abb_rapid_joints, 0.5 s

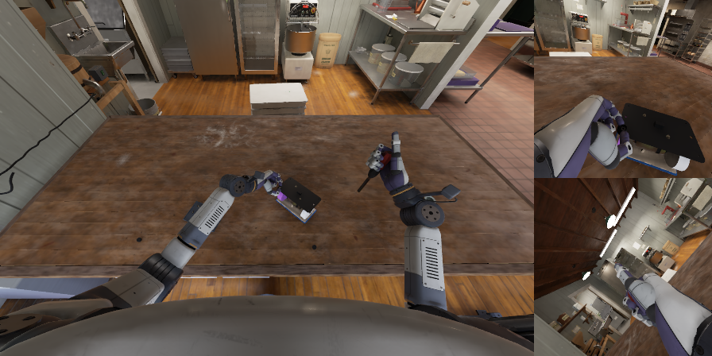R joints -8 17 22 112 110 -37 12, 513 -293 333, 44 87 21, 87 -48 16, 0, tips 68 94 80, 22 40 75, 5 33 61, -12 30 58, -27 40 69. L joints 20 11 -34 88 48 -48 28, 540 -59 92, -16 -71 -69, -97 22 0, 3, tips 18 -33 106, 18 -60 107, 7 -44 68, -10 -41 62, -21 -40 56. Torso joints 755. Base. Head 0 52. Camera 125 0 699, 61 0 -79, 0 -100 0
T_ROB_R: MoveAbsJ [-8.3,17.4,21.9,112.1,109.7,-36.8,12.4], vmax, fine, tool0;
T_ROB_R: g_MoveTo 0.0;
T_ROB_R: Set_thumb [67.9,94.1,79.5];
T_ROB_R: Set_index [21.6,40.4,74.9];
T_ROB_R: Set_middle [5.3,32.8,60.9];
T_ROB_R: Set_ring [-11.7,30.3,57.7];
T_ROB_R: Set_little [-27.5,40.1,69.5];
T_ROB_L: MoveAbsJ [20.3,11.3,-33.7,88.0,48.2,-47.8,27.6], vmax, fine, tool0;
T_ROB_L: g_MoveTo 3.4;
T_ROB_L: Set_thumb [17.7,-33.3,106.3];
T_ROB_L: Set_index [18.2,-59.7,107.4];
T_ROB_L: Set_middle [6.6,-43.7,68.5];
T_ROB_L: Set_ring [-9.9,-40.7,61.5];
T_ROB_L: Set_little [-21.0,-39.8,55.7];
Set_torso [754.8];
Set_base [0.0,0.0,0.0];
Set_head [-0.1,52.1];

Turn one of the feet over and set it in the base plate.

T_ROB_R: MoveAbsJ [-8.4,17.6,21.8,112.2,109.5,-36.7,12.5], vmax, fine, tool0;
T_ROB_R: Set_thumb [64.5,95.9,79.9];
T_ROB_R: Set_index [21.8,40.6,72.0];
T_ROB_R: Set_middle [5.4,34.4,57.8];
T_ROB_R: Set_ring [-11.9,31.7,55.0];
T_ROB_R: Set_little [-27.6,40.8,68.7];
T_ROB_L: MoveAbsJ [20.2,11.4,-33.7,88.2,48.1,-47.9,27.6], vmax, fine, tool0;
T_ROB_L: g_MoveTo 10.9;
T_ROB_L: Set_thumb [17.8,-28.5,106.3];
T_ROB_L: Set_index [17.2,-64.9,107.4];
T_ROB_L: Set_middle [6.6,-43.8,68.6];
T_ROB_L: Set_little [-21.1,-39.8,55.4];
Set_base [0.0,-0.1,0.0];
Set_head [-0.1,52.0];
